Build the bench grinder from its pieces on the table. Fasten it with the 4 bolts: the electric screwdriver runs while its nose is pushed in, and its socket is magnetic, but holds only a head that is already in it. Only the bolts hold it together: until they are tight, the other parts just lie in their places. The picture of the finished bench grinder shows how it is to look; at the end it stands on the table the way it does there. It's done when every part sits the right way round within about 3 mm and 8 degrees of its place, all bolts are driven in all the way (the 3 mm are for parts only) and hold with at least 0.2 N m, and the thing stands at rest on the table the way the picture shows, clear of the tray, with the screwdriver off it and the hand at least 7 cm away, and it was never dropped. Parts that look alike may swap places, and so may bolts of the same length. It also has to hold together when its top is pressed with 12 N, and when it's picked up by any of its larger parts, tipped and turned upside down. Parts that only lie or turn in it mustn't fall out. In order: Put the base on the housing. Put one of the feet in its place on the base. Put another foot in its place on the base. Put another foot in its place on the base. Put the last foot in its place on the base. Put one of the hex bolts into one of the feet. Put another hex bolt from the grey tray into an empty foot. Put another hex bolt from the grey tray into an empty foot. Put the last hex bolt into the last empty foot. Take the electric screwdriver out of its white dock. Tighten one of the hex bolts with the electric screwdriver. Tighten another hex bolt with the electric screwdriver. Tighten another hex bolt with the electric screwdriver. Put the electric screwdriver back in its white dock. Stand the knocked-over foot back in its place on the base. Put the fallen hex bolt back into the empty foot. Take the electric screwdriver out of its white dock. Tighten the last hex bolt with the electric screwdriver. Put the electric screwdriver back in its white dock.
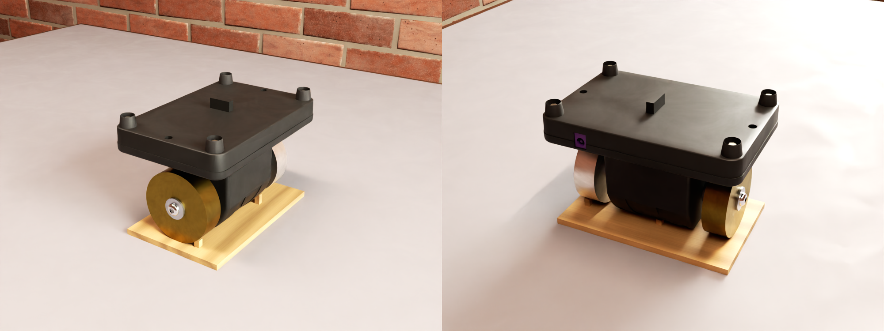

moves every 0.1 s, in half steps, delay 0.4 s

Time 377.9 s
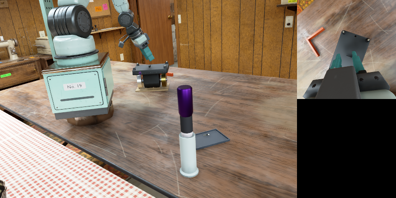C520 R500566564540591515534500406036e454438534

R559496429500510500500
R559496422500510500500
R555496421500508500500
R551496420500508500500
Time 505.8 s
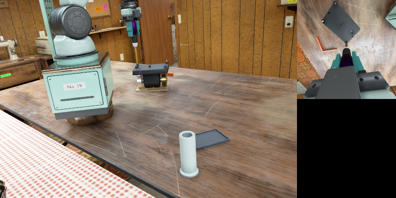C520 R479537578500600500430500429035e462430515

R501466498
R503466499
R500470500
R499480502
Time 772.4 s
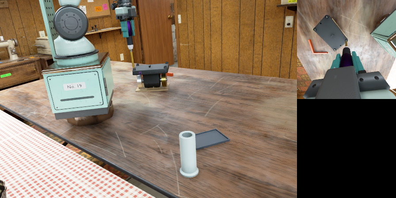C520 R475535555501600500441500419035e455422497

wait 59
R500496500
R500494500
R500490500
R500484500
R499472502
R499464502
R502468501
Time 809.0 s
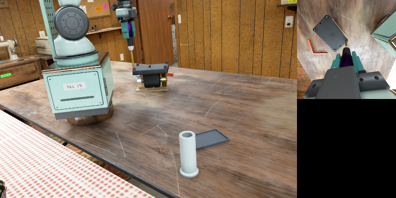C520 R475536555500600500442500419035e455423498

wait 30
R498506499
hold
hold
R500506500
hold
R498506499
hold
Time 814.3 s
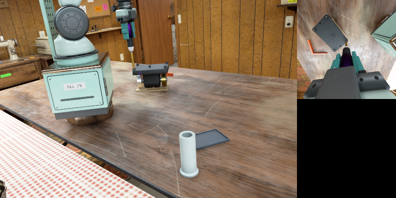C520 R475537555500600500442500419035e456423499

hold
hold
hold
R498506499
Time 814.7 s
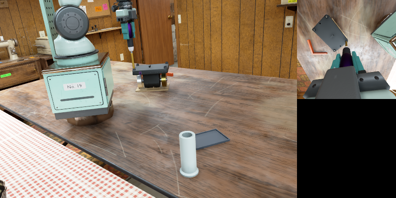C520 R475537555500600500442500419035e456423499

hold
R499506497
hold
hold
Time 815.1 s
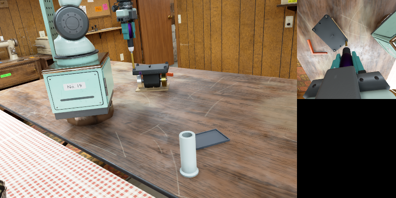C520 R475537555500600500442500419035e456423499

R500506500
hold
R500506500
hold
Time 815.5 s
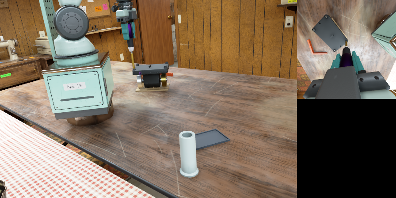C520 R475537555500600500442500419035e456423499

R498506499
hold
hold
R500506500
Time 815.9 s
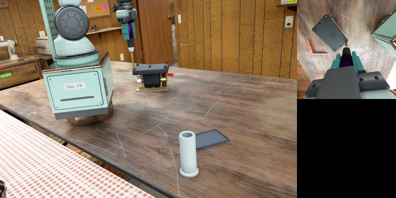C520 R475538555500600500442500419035e456423499

hold
hold
R498506499
hold
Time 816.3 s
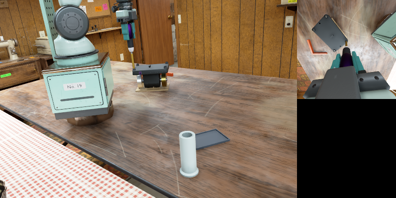C520 R475538555500600500442500419035e456423499

R500506500
hold
hold
hold
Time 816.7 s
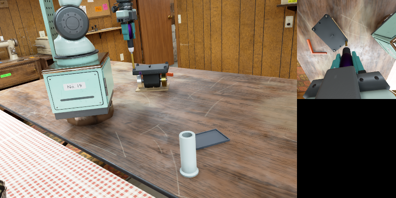C520 R475538555500600500443500418035e457423499

hold
hold
hold
hold
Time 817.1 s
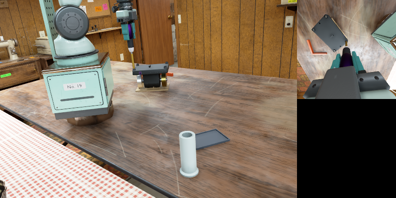C520 R475538555500600500442500419035e457423499

hold
hold
hold
hold
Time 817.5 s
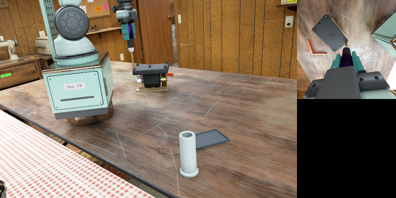C520 R475538555500600500442500419035e457423499

hold
hold
hold
hold
hold
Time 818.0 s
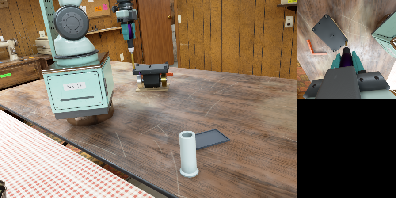C520 R475538555500600500442500419035e457423499

hold
hold
hold
hold
hold
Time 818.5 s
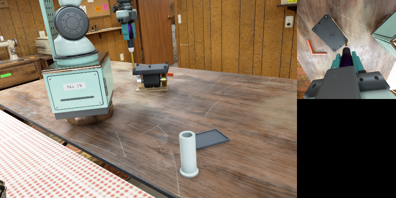C520 R475538555500600500442500419035e457423499

hold
hold
hold
hold
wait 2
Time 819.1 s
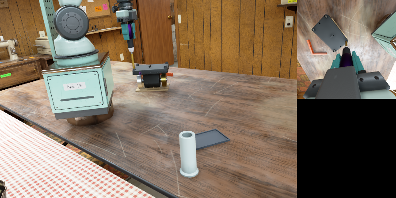C520 R475538555500600500442500419035e457423499

hold
hold
hold
hold
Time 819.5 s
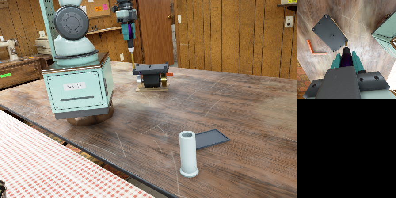C520 R475538555500600500442500419035e457423499

hold
hold
hold
hold
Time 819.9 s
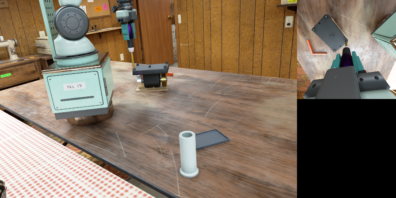C520 R475538555500600500442500419035e457423499

hold
hold
hold
hold
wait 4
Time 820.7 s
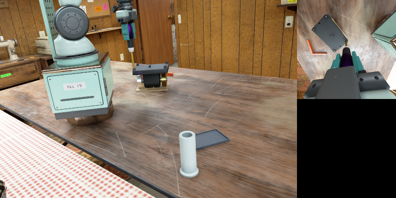C520 R475538555500600500442500419035e457423499

hold
hold
hold
hold
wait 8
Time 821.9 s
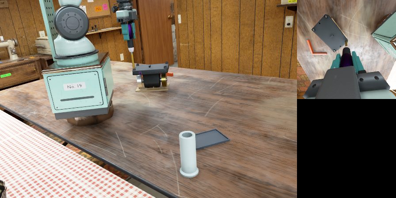C520 R475538555500600500442500419035e457423499

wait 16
R498504499
R498502499
R498498499
R498494499
R498488499
R498482499
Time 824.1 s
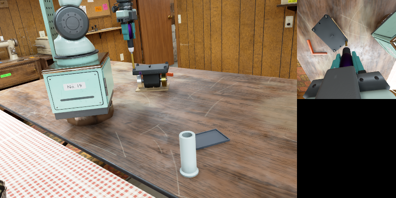C520 R475538555500600500442500419035e457423499

R500474500
R504470501
R518470497
R540472494
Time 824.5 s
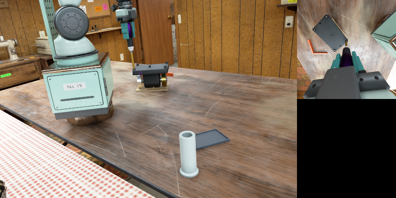C520 R475537555500600500442501419035e455423498

R563478489
R578484485
R587486486
R590484487e545514491
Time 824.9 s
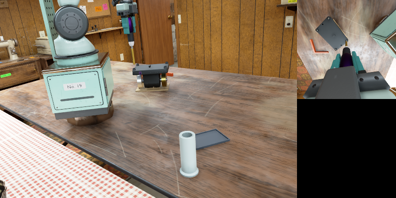C520 R477531555500600500442500419035e452421496

R590484487
R588486486
R571492489
R549498491
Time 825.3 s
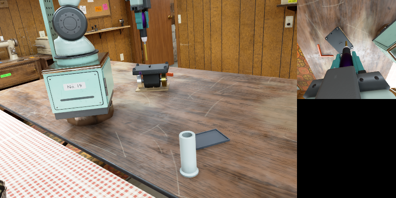C520 R495527552500600500442500419035e458423495

R525504495
R508506501
hold
R500500500
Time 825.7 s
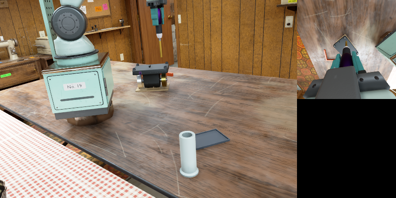C520 R511525550499600500442500419035e467426494

hold
hold
hold
hold
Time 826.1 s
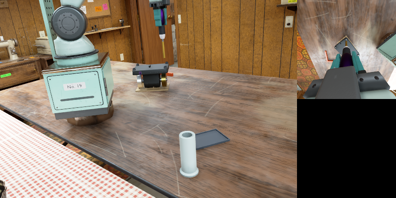C520 R514526549500600500442500419035e470427494

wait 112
R500502500
R500506500
R497512501
R497516501
R500520500
R502522501
R499520502
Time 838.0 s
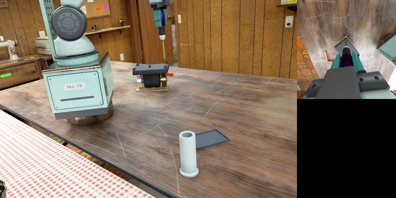C520 R514527549500600500442500419035e470427494

R499516502
R499510502
R500504500
R502500501
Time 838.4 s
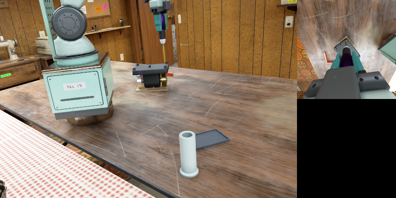C520 R514532550500600500442500419035e472429495

hold
hold
hold
hold
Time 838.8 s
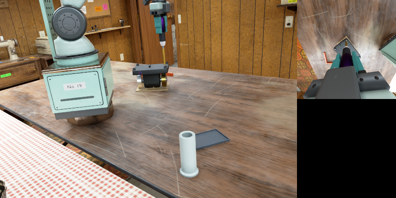C520 R514534550500600500442500419035e473429496

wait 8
R500500500
R500502500
R501504498
R501506498
R498506499
R500504500
R500504500
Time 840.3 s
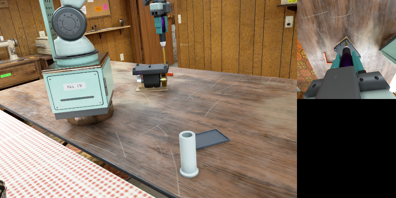C520 R514534550500600500442500419035e474430496

R500506500
R500506500
R500504500
R498506499
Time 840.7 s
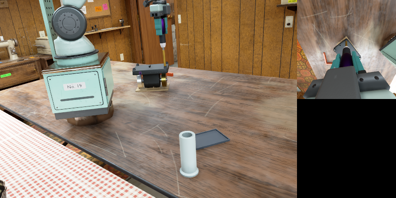C520 R514536550500600500442500419035e474430496

R498508499
R498508499
R498508499
R500508500
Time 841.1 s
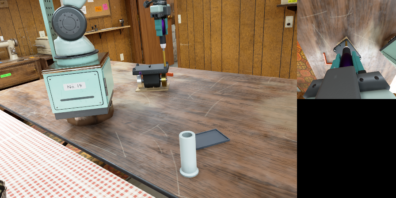C520 R514537550500600500442500419035e475430497

R500508500
hold
hold
hold
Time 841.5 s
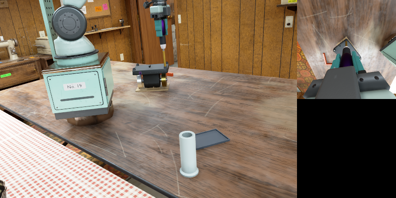C520 R514537550500600500442500419035e475431497

hold
hold
hold
hold
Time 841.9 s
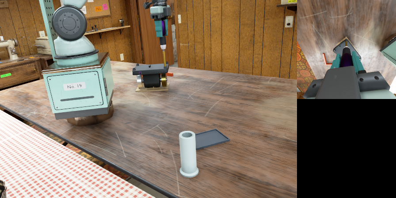C520 R514538550500600500442500419035e475431497

hold
hold
hold
hold
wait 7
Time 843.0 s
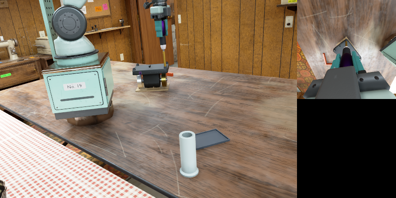C520 R514538550500600500442500419035e475431497

hold
hold
hold
hold
